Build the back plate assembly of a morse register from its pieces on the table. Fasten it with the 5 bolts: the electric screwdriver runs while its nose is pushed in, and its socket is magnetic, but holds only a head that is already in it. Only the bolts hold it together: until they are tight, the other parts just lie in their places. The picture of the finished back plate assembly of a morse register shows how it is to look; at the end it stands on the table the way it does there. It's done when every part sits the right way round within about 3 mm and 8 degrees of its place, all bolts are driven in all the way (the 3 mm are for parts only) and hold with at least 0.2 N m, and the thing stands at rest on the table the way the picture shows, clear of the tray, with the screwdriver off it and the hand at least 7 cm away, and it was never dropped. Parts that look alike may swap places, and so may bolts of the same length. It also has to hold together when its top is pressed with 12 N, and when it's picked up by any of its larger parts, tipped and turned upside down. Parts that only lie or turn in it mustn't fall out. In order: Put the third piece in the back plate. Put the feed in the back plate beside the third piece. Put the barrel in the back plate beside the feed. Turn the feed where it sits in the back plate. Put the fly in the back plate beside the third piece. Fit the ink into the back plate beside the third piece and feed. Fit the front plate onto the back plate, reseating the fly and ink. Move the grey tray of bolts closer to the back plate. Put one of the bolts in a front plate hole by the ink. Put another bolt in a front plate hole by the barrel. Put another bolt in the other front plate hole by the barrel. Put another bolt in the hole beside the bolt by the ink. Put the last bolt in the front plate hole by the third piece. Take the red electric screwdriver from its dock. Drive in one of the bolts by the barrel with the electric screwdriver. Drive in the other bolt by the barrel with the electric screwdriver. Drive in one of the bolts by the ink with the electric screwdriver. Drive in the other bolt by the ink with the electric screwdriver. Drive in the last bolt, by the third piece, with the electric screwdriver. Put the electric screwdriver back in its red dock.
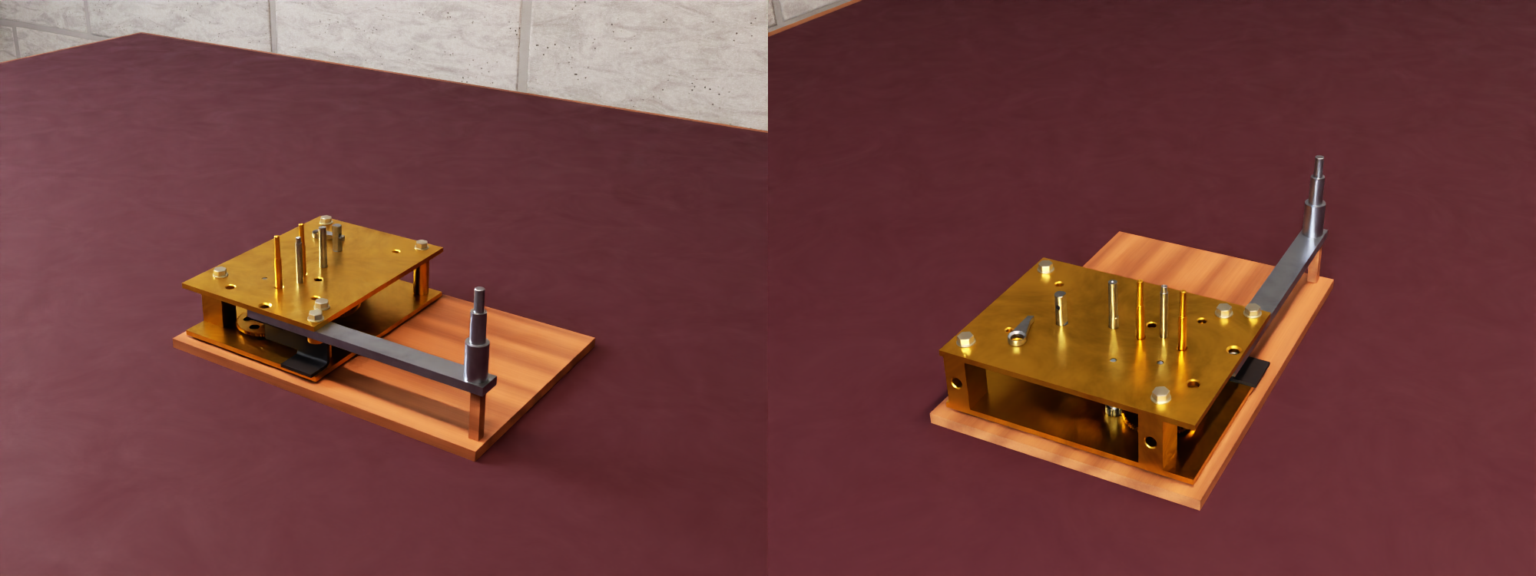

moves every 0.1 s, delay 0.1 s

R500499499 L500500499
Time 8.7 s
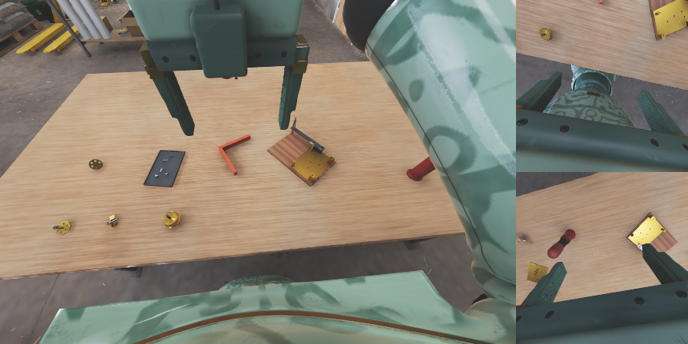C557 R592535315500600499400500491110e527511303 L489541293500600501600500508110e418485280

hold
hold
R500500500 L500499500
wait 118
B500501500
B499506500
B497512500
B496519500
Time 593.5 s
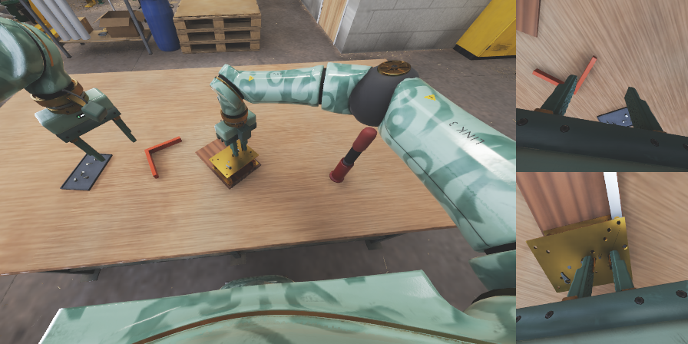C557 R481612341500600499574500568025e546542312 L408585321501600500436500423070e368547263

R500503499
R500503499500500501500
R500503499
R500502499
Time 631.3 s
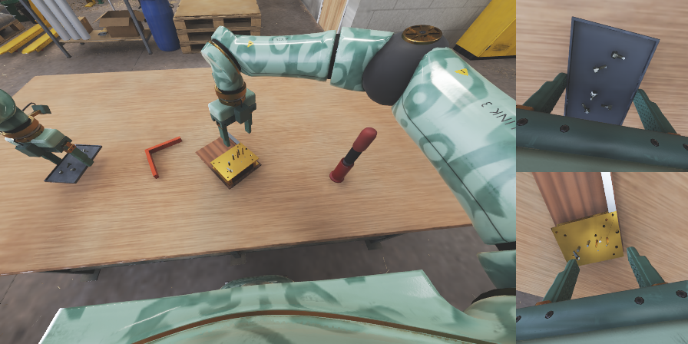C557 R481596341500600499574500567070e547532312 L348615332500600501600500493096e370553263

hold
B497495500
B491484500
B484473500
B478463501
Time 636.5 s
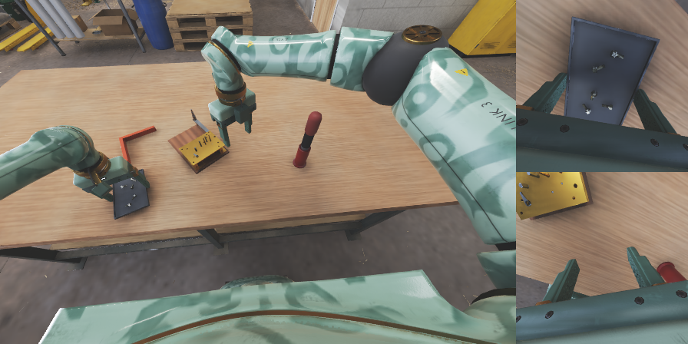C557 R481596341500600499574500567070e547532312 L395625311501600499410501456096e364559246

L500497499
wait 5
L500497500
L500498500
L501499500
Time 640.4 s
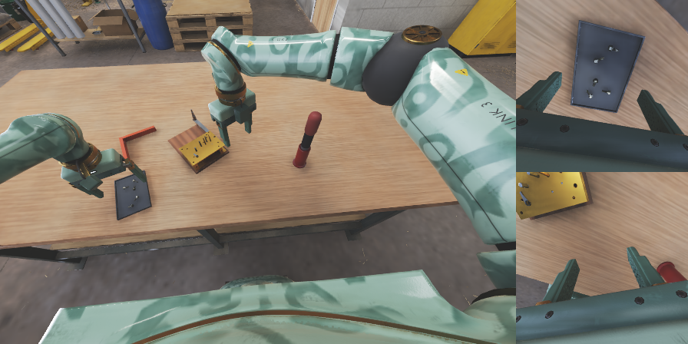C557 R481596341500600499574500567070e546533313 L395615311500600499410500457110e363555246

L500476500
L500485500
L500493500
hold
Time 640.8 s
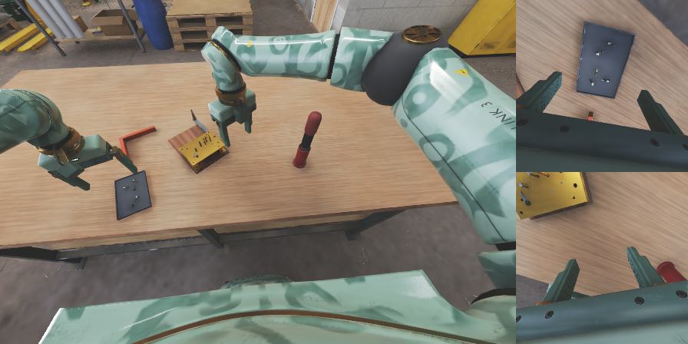C557 R481596341500600499574500567070e546533313 L395604311500600499410500457110e362551246

hold
hold
hold
hold
hold
hold
hold
hold
hold
hold
hold
L500499499
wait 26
L501500499500499500460
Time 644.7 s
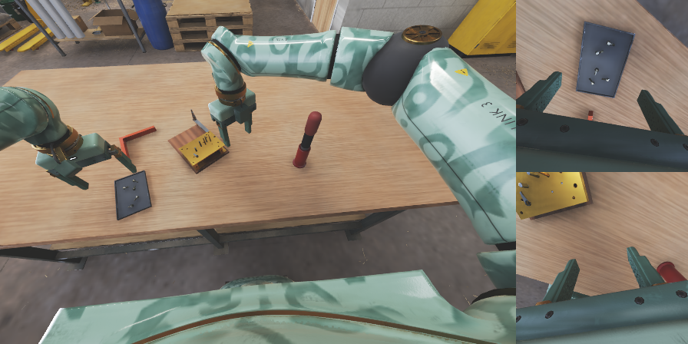C557 R481596341500600499574500567070e546532312 L395604311501600499410500457110e362551246

L501500499499495501460
L501501499497489503460
L502503499494481505460
L503505499493473508474
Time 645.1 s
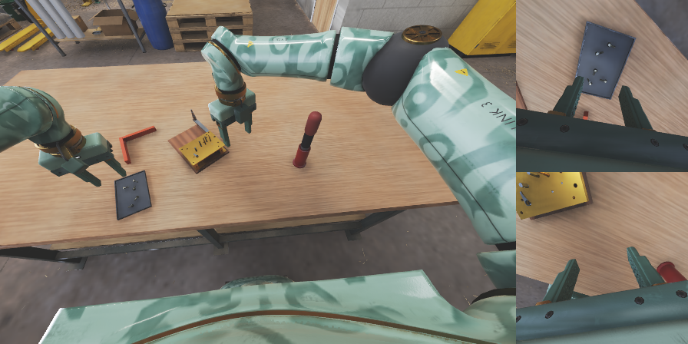C557 R481596341500600500574500567070e546532313 L395605311498600496416496447037e363551248

L504505498492468511500
L504505497492464513500
L504505497493463515500
L504505497494464516500
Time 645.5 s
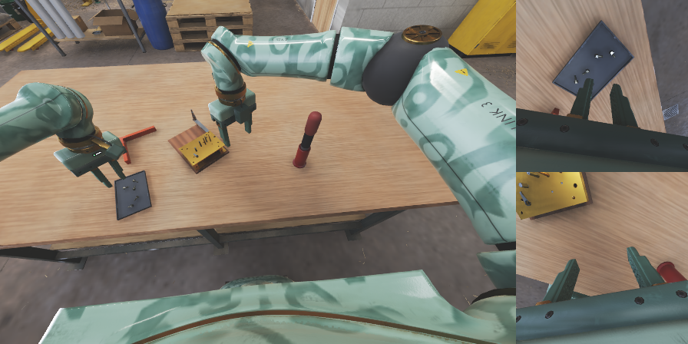C557 R481596341500600500574500567070e546532312 L396607310488597481452477415026e366552257

L504505498495464518500
L504505498495464520500
L504504497497465522500
L505504497498467523500
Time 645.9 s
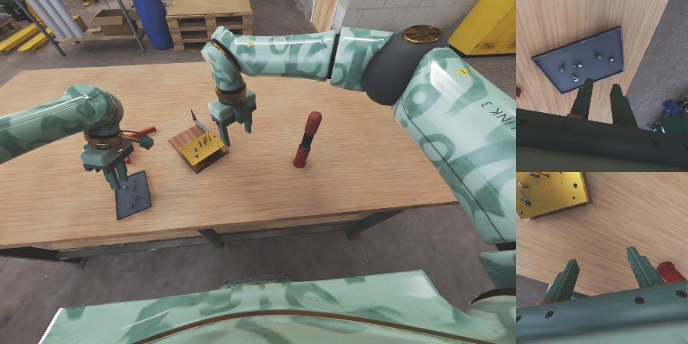C557 R481596341500600500574500567070e546532312 L398610309476590464509465407026e372549268

L505504497499468524500
L504504498500469525500
L504505498501471526500
L504506498501473526500
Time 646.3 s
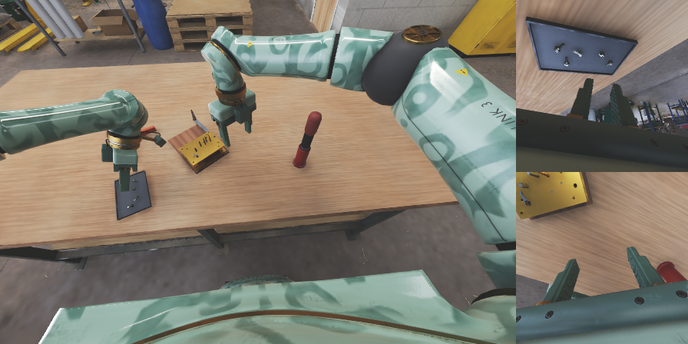C557 R481596341500600500574500567070e546532312 L400612308466579449561477424026e380543278

L504509498501479521500
L503511499501486515500
L502511499501493508500
L501509499501497503500
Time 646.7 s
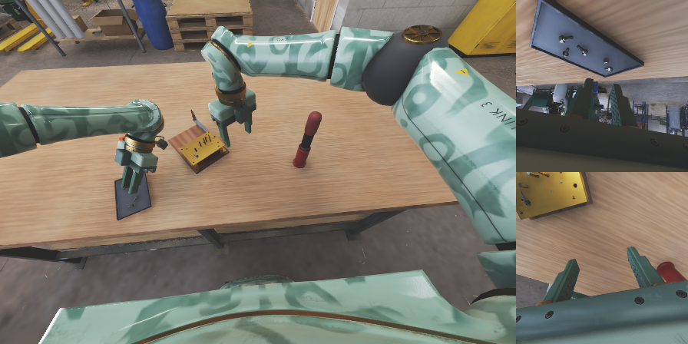C557 R481596341500600499574500567070e546532312 L401616307460569439583498444026e389542287

hold
L500501499
hold
hold
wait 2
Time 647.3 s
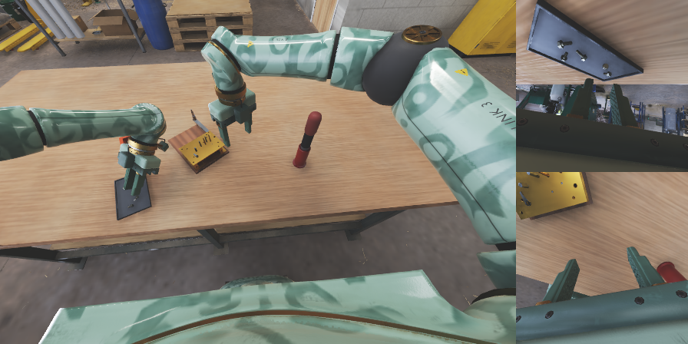C557 R481596341500600499574500567070e546532312 L401618307460569439583499445026e390544287

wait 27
L500500499500500500491
L500502499
L499505497500501500500
L499507496500502500500
L498509496
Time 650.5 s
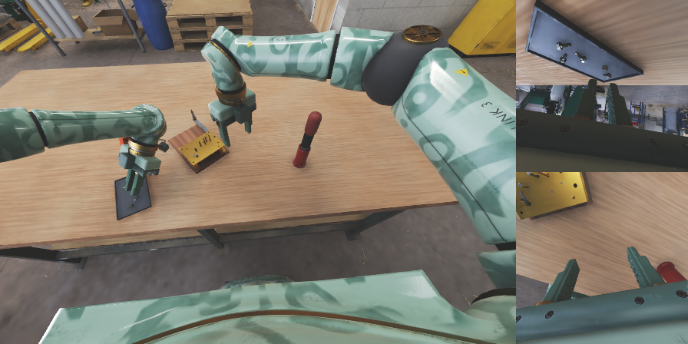C557 R481596341500600499574500567070e546532312 L401619307460569440583499444017e390545287

L498511496500502500500
L499510496
L500508497
L500506499
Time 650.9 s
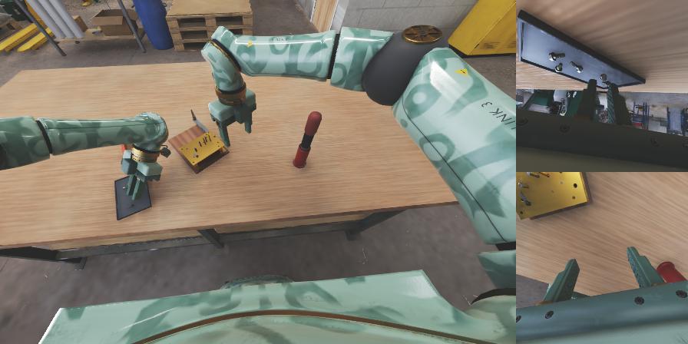C557 R481596341500600499574500567070e546532312 L400623305459569440582499442017e390548286

hold
L500501499
hold
L500500499500501500483
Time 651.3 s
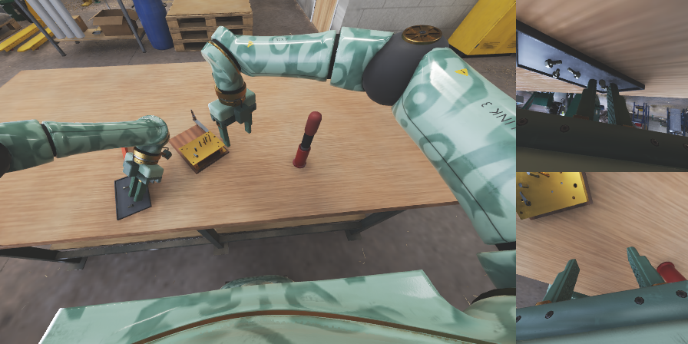C557 R481596341500600499574500567070e546532312 L400625305459569441582499442017e390549286

hold
hold
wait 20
R500498499 L500498500
R500493499 L501494501501499500500
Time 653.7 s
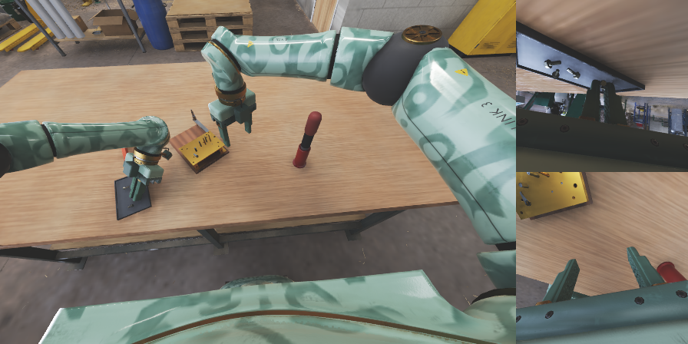C557 R481596341500600499574500567070e546532312 L400625305458569441581499442008e390549286

R500486500 L503489503502499499500
R500476500 L508484509505500498500
R500467499 L514482518510499496500
R501460499 L522484528515499493500
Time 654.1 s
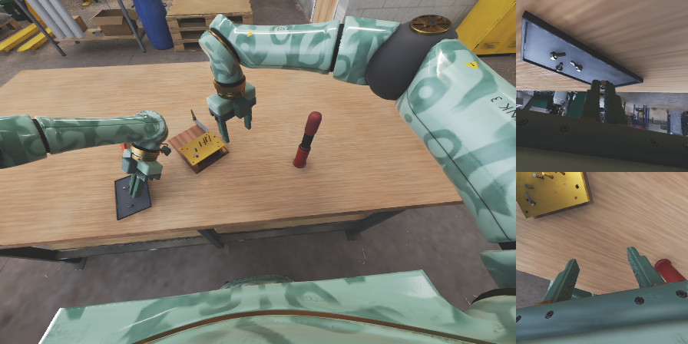C557 R481591341500600499574500567070e546529312 L402621307459572443582500442008e389546286

R502457499 L528486535519498490500e498497499
R506459499 L531487540521498489500
R513466498 L532487542522498488500
R525476498 L534486543522498488500
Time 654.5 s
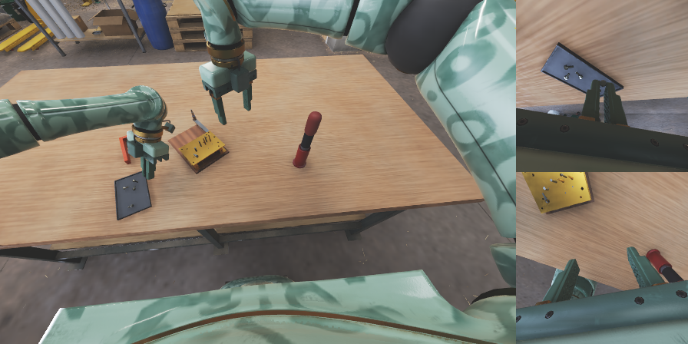C557 R482574341500600500574500567070e547519311 L413615321471588463583504445008e389543287

R537485497 L534486543522497488500
R547493496 L534486544523497487500
R552498495500500500500 L534485544523498486500
R555499494 L535484544522498486500
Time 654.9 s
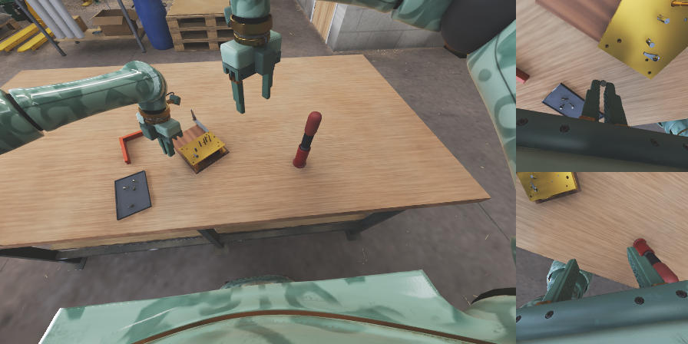C557 R496566340500600500574500567070e562514310 L427609340488599492586506450008e390544288

R556499494 L534484544522498486500
R555500495 L532485542521497487500
R554500495 L529488538519498488500
R554500496500500500500 L524494531516498489500
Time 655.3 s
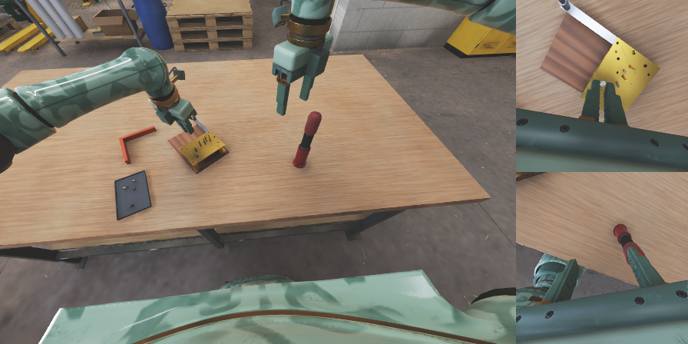C557 R519566338500600501574500567070e584513305 L441603358507597522589503454008e393547289

R555501496 L518502521512499492500
R555500495 L510507512507499495500
R554500495 L504509505504500498500
R552501495 L501507501
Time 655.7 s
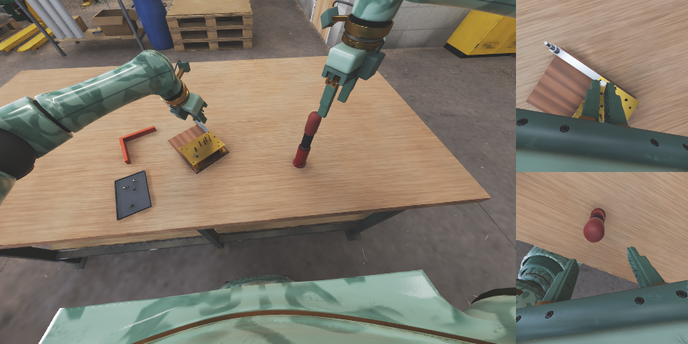C557 R542566336499600501574500567070e602515295 L449603368518591538590500457008e395551290

R550504495 L500504499
R542510497
R531517498
R517524499
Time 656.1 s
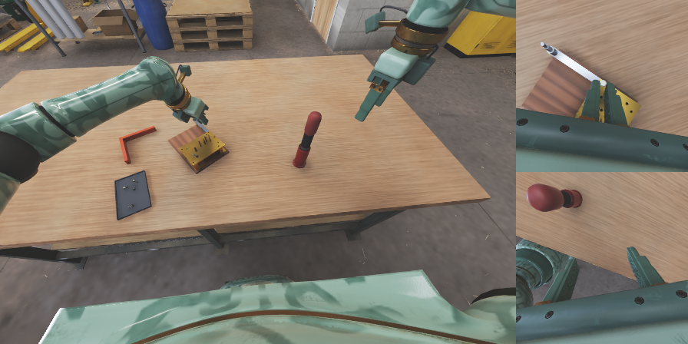C557 R563568335499600501574500567070e614518284 L449605369518590539590501456008e395553290

R508529500
R502530500
R500526499
R500518499501500500500 L500500499
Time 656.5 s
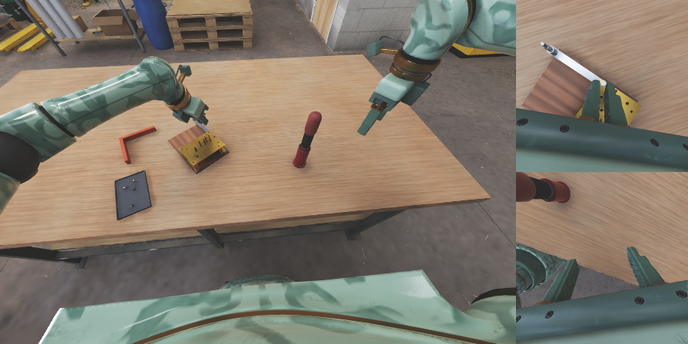C557 R568580335500600500574500567070e617523282 L449605369518590539590501456008e395553289

R500510499
hold
hold
hold
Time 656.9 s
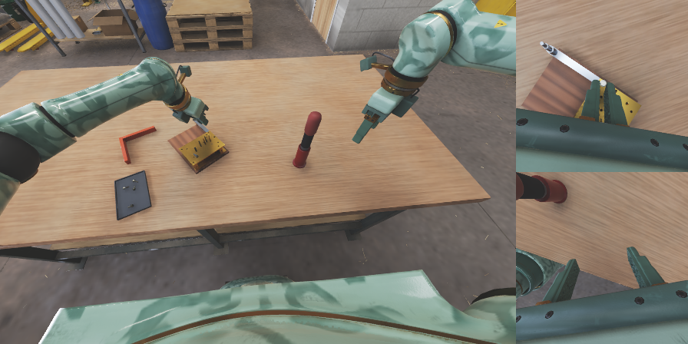C557 R567585334500600501574500567070e618526282 L449605369518590539590501456008e395553289

hold
hold
R500500500
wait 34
L500501500
L500505500
L500509499
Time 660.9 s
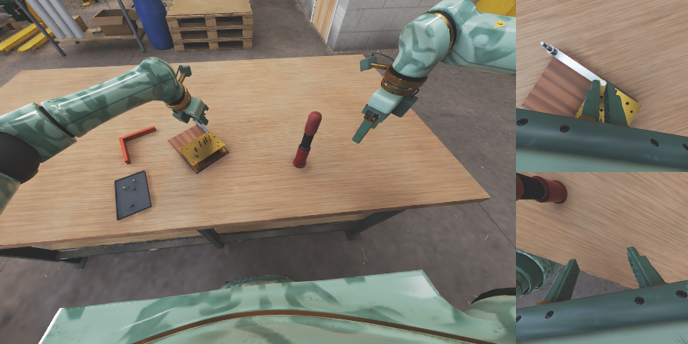C557 R567585335500600501574500567070e618526282 L449605369518590539590501456008e395553289

L500513499
L500515499
L501514499
L500511499
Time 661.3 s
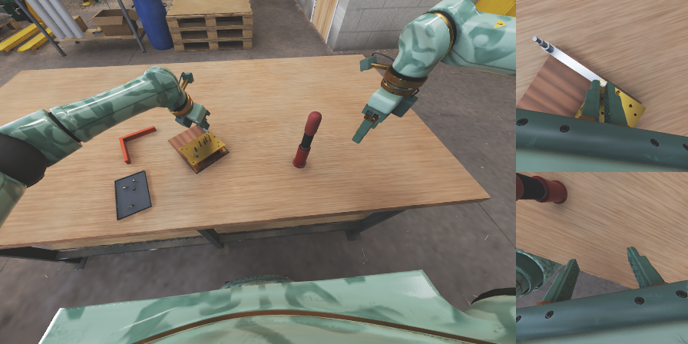C557 R567585335500600501574500567070e618526282 L449610369518590539590501456008e396555289

L500507499
hold
hold
hold
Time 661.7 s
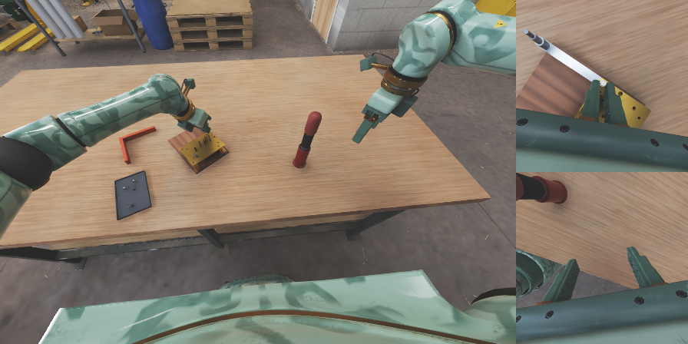C557 R567585335500600501574500567070e618526282 L449614368518590539590501456008e396557289

hold
hold
hold
hold
hold
L500500500
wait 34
L500501499498501501500
L500503499496503503500
L500503499497503503500
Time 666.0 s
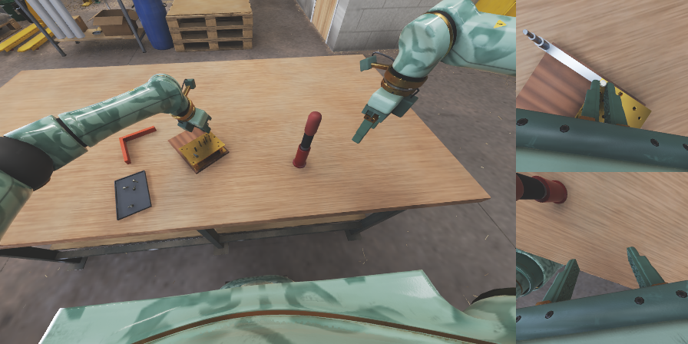C557 R567585335500600501574500567070e618526282 L449614368518591538590501456008e397557289

hold
R500499499
hold
hold
hold
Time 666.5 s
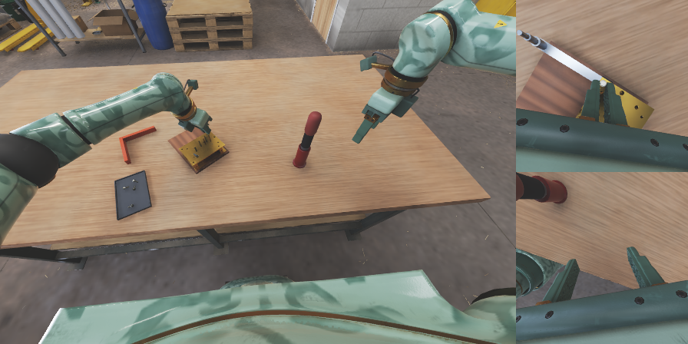C557 R568585335500600501574500567070e618526282 L449615368517592535588502453008e399557290

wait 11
L500501500
L500503500
L500504499
hold
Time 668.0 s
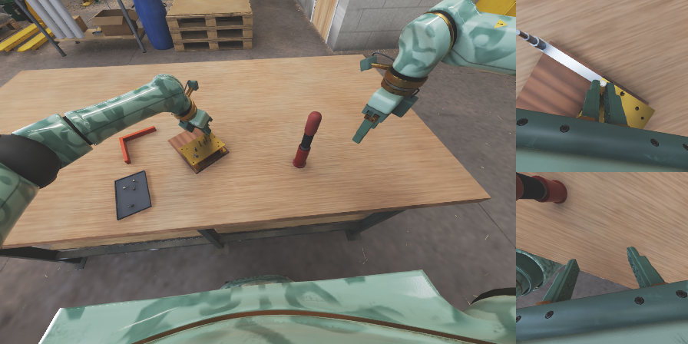C557 R568585335500600501574500567070e618526282 L449616368517592535588502453008e399557290

L500501499
hold
hold
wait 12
L500499500500500500515
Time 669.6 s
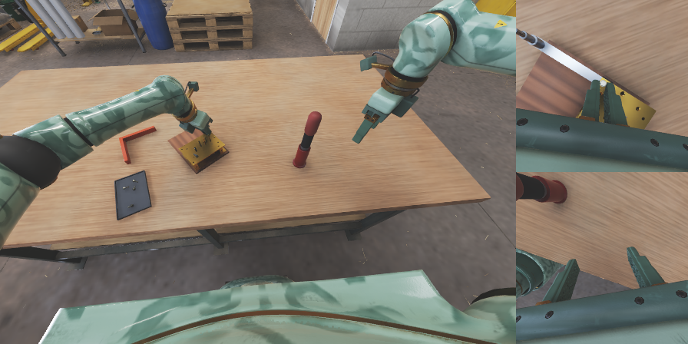C557 R568585335500600501574500567070e618526282 L449617368517592535589502453008e399558290

L500499500500500500506
hold
hold
L500499499
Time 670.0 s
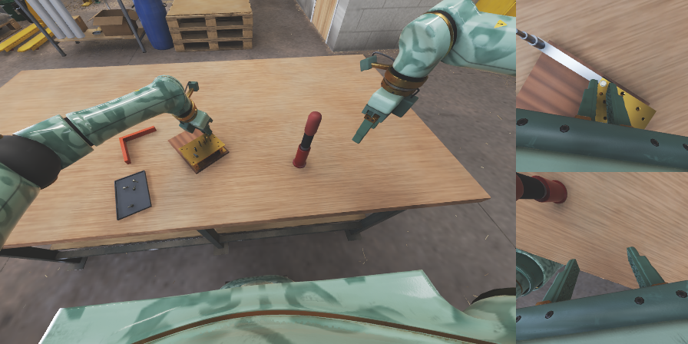C557 R568585335500600501574500567070e618526282 L449617368517592535589502453014e399558290

L500498499
L499495499
L499490498
L499486497500500500512
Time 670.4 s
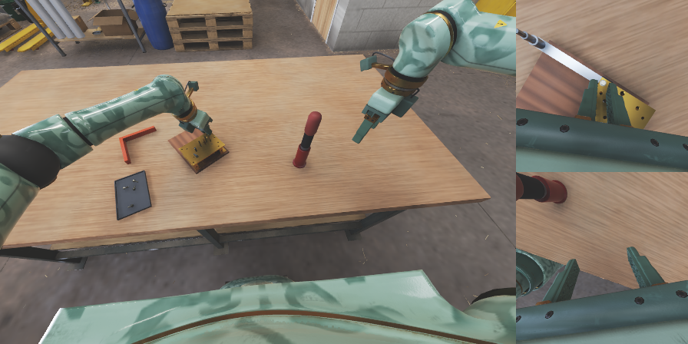C557 R568585335500600501574500567070e618526282 L449616368517592535588502453014e399557290

L499484496
L498484496
L499487497
L500491498
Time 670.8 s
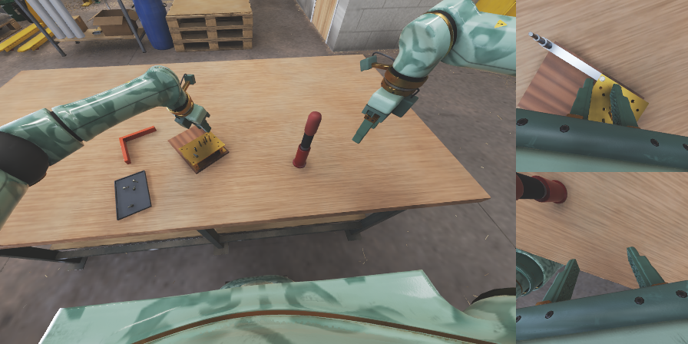C557 R568585335500600501574500567070e618526282 L448610367517592535589502454026e396555290

L500496499
hold
hold
hold
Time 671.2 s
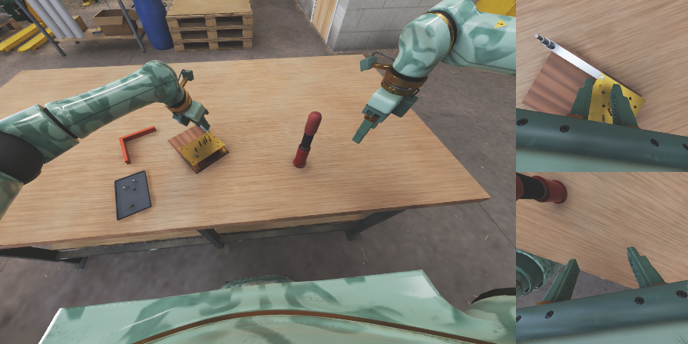C557 R568585335500600501574500567070e618526282 L448608367517592535588502453026e396553290

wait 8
L498499497499500501500
L494500492498502504500
L488500483497504509500
L480501473494507514500
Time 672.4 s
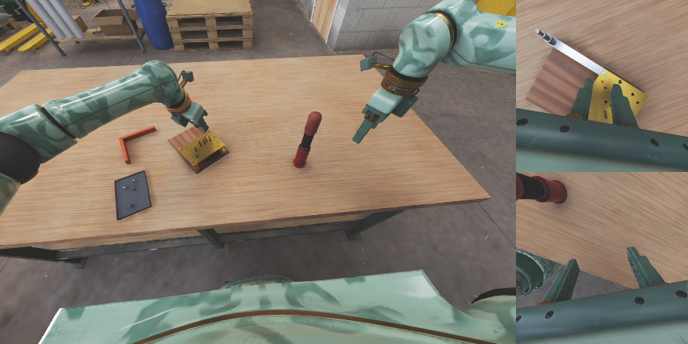C557 R568585334500600501574500567070e618526282 L447608364513593533587505452026e395553289

L474500464491509518500
L468501456488511521500
L466500453486512522500
L465500452485512522500
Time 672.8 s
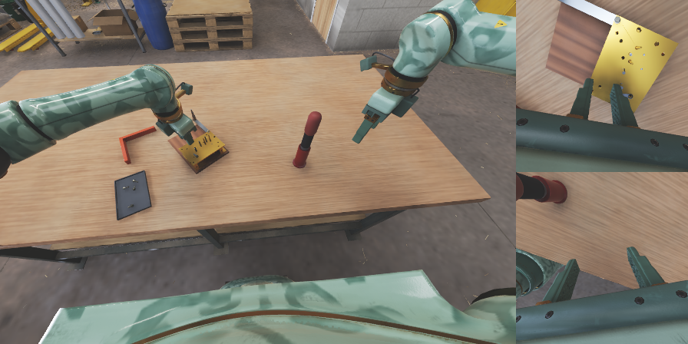C557 R568585335500600501574500567070e618526282 L435608348491598520576520438026e390549287

L465499452483512521500
L466498452482511521500
L466498452480511520500
L466498451479511519500
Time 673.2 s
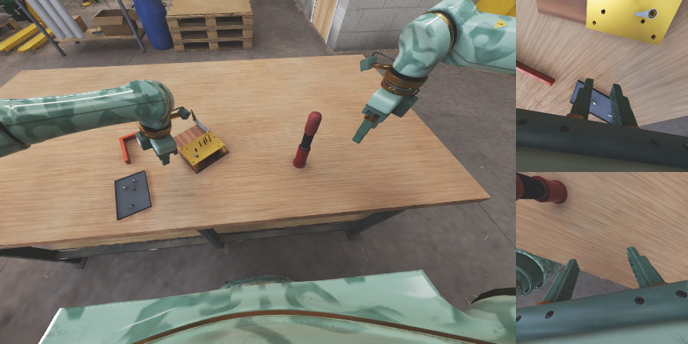C557 R568585335500600501574500567070e618526282 L420608328464593502557524421026e385543284

L466497452479510518500
L466497454478509517500
L469502458479508515500
L476508465483506512500
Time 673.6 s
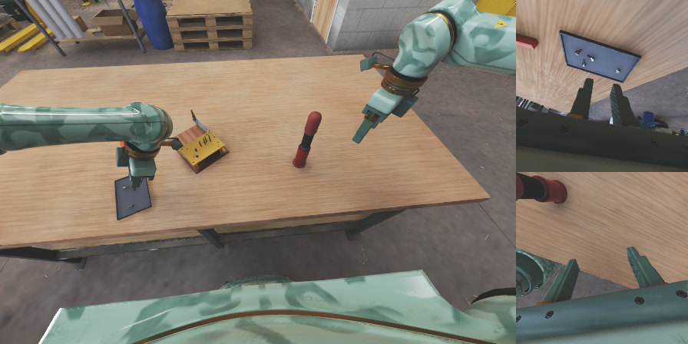C557 R568585335500600501574500567070e618526282 L406608309441579483540510409026e383537282

L484515475488503509500
L491520486493502505500
L496519495497501502500
L499514498
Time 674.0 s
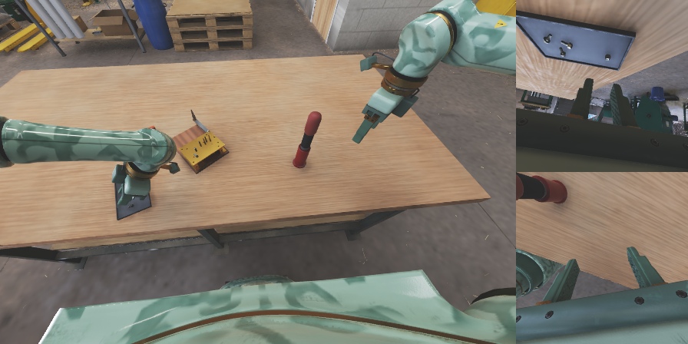C557 R568585335500600501574500567070e618526282 L400615300432569475535500406026e383539282

L501508499
L501503500500500500500
hold
hold
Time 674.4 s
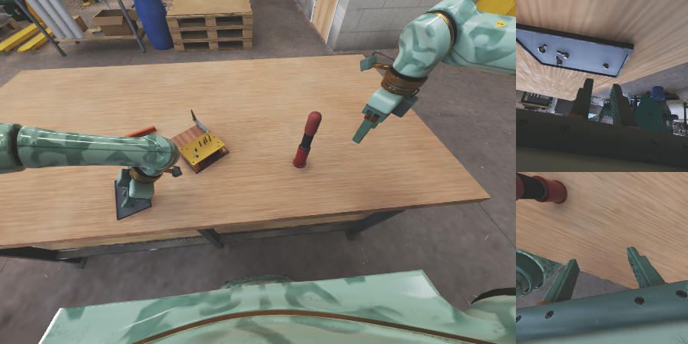C557 R568585335500600501574500567070e618526282 L400618300432569475535500406026e384542283

hold
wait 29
L499500499500500500491
L499502499
L498504498
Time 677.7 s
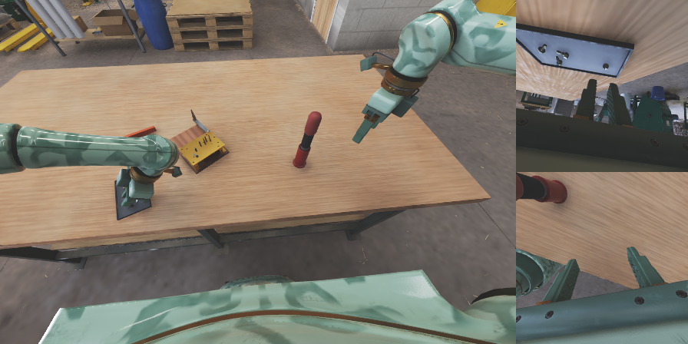C557 R568585335500600501574500567070e618526282 L400618300432569475535500406017e384543283

L497506498500501500500
L496509498500502500500
L496511498500502500500
L497511498500502500500
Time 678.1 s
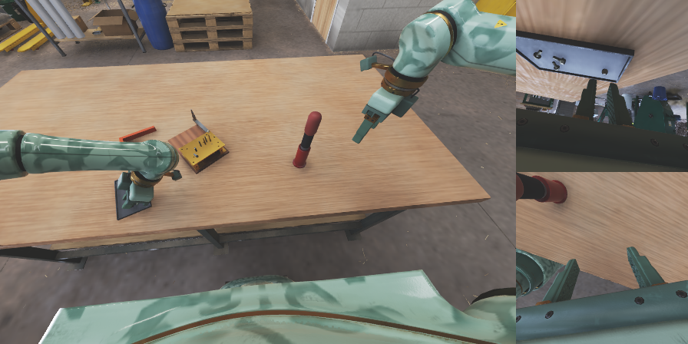C557 R568585335500600501574500567070e618526282 L398621299431569476533500406017e383545282

L498509499
L499507499
L500504499
L500502499
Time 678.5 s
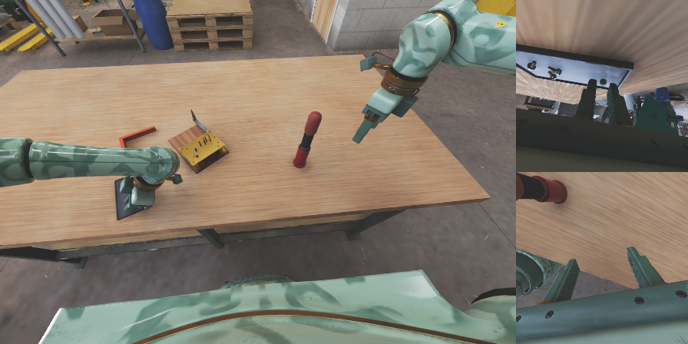C557 R568585335500600501574500567070e618526282 L398625299431569477532500405017e383548281

hold
hold
L500499500500500500483
hold
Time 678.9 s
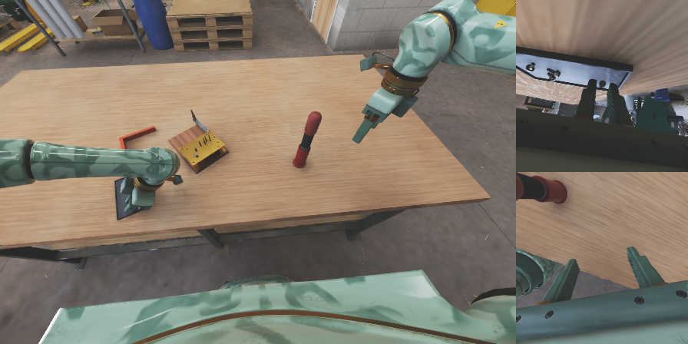C557 R568585335500600501574500567070e618526282 L398625299431569477532500405017e383548281

hold
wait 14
L501496500
L501492501501500499500
L505488504502500495500
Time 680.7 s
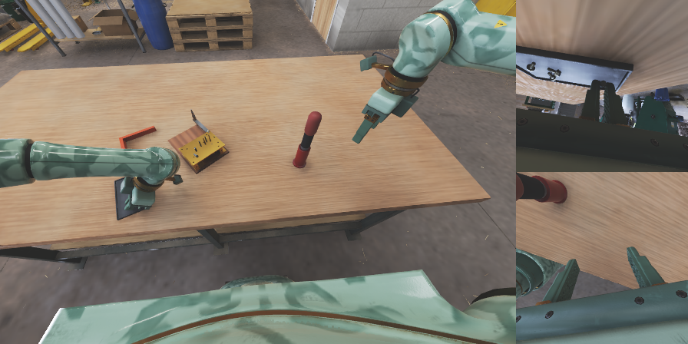C557 R568585335500600501574500567070e618526282 L398625299431569477532500405008e383548281

L510485507503500492500
L516486512505500487500
L522488518506499482500
L526491521507499479500
